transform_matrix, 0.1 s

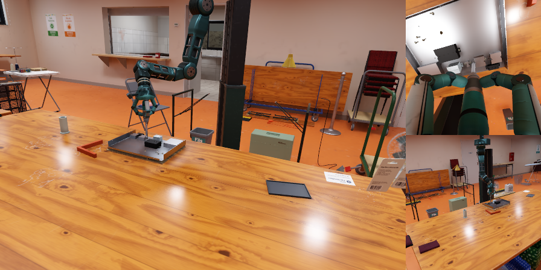R 360 227 141, -2 0 -100, 27 -96 0, 24, tips 0 -21 135, 18 10 134, -17 10 134. Base. Camera 231 1474 494, -12 -93 -34, -99 11 5
matrix: 0.964 0.267 -0.018 0.360 0.267 -0.964 -0.002 0.227 -0.018 -0.003 -1.000 0.141; gripper: 0.024; thumb: 0.000 -0.021 0.135; index: 0.018 0.010 0.134; middle: -0.017 0.010 0.134
base: 0.000 0.000 0.000

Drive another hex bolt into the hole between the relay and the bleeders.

matrix: 0.964 0.267 -0.017 0.360 0.267 -0.964 -0.005 0.226 -0.018 0.000 -1.000 0.139; gripper: 0.009; thumb: 0.000 -0.010 0.128; index: 0.005 -0.001 0.123; middle: -0.003 0.000 0.121
